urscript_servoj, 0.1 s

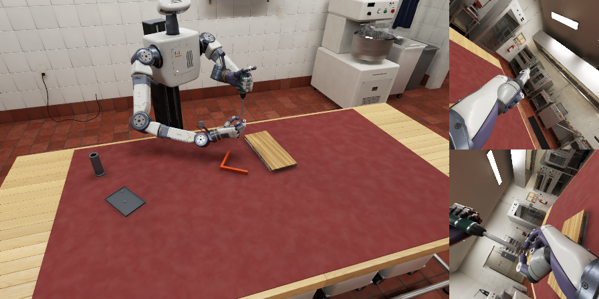R joints 34 31 -48 77 5 33 144, 626 -57 175, -3 93 37, 100 2 5, 4, tips 18 33 107, 18 61 108, 7 43 70, -10 41 63, -21 40 56. L joints 59 3 -57 95 -24 -71 149, 672 -101 378, 74 -68 3, -68 -74 -5, 0, tips 66 -95 79, 22 -45 77, 5 -42 76, -11 -40 76, -29 -46 77. Torso joints 630. Base. Camera 1376 -936 833, -57 57 -59, 71 70 0
servoj([0.5953, 0.5336, -0.8401, 1.3467, 0.0824, 0.5702, 2.5083]) # right
rq_move(245) # right
set_thumb([0.018, 0.033, 0.107]) # right
set_index([0.018, 0.061, 0.108]) # right
set_middle([0.007, 0.043, 0.070]) # right
set_ring([-0.010, 0.041, 0.063]) # right
set_little([-0.021, 0.040, 0.056]) # right
servoj([1.0373, 0.0487, -1.0006, 1.6626, -0.4244, -1.2319, 2.6007]) # left
rq_move(255) # left
set_thumb([0.066, -0.095, 0.079]) # left
set_index([0.022, -0.045, 0.077]) # left
set_middle([0.005, -0.042, 0.076]) # left
set_ring([-0.011, -0.040, 0.076]) # left
set_little([-0.029, -0.046, 0.077]) # left
set_torso([0.630])
set_base([0.000, 0.000, 0.0000])

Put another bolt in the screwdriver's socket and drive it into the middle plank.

servoj([0.5955, 0.5668, -0.8451, 1.3262, 0.0838, 0.6096, 2.5212]) # right
rq_move(240) # right
set_thumb([0.018, 0.032, 0.107]) # right
set_index([0.018, 0.062, 0.108]) # right
set_middle([0.007, 0.044, 0.074]) # right
set_ring([-0.010, 0.041, 0.065]) # right
set_little([-0.021, 0.040, 0.057]) # right
servoj([1.0368, 0.0506, -1.0000, 1.6622, -0.4208, -1.2315, 2.5969]) # left
set_thumb([0.064, -0.096, 0.080]) # left
set_index([0.022, -0.046, 0.074]) # left
set_middle([0.005, -0.043, 0.073]) # left
set_ring([-0.011, -0.041, 0.072]) # left
set_little([-0.029, -0.046, 0.076]) # left
